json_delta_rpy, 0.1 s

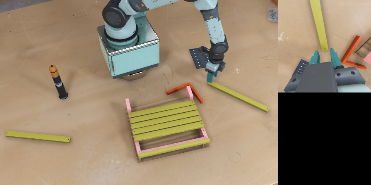R 262 340 56, 0 0 -100, 57 -82 0, 38. Camera 1105 -281 1219, -60 17 -78, 33 94 -5

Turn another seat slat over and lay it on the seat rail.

{}
